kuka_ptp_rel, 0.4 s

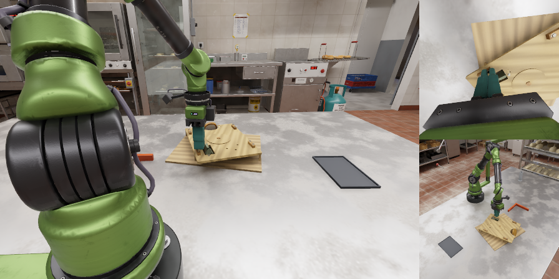R joints -24 29 -49 119 17 53 41, 339 -105 58, -1 0 -100, 99 -16 -1, 5. Camera -174 -122 314, 90 -2 -43, -3 -100 -1

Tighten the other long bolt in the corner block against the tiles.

PTP_REL {A1 -0.02, A2 -0.05, A3 0.12, A4 0.10, A5 0.09, A6 -0.29, A7 0.28}
GRIP(14.4)
